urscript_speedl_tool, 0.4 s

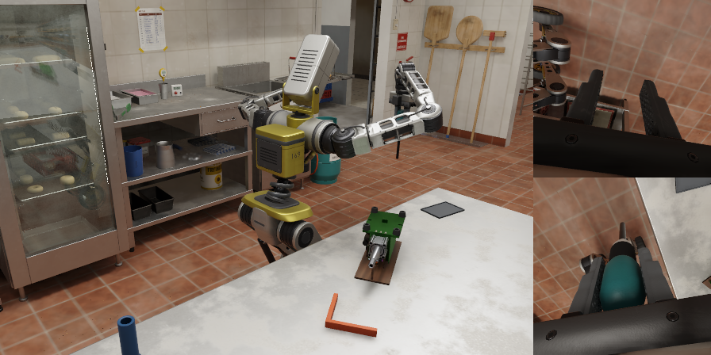R 544 466 1855, 1 100 0, 49 0 -87, 34. L 175 588 2240, 0 100 0, 72 0 70, 40. Base. Camera 798, 0 35 94, 100 1 0

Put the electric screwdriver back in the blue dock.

speedl(in_tool([-0.013, 0.046, -0.001, -0.01, -0.02, 0.10]), a=5) # right
rq_move(197) # right
speedl(in_tool([-0.039, 0.028, 0.001, 0.00, -0.01, 0.09]), a=5) # left
rq_move(162) # left
set_base([0.000, 0.000, 0.006])
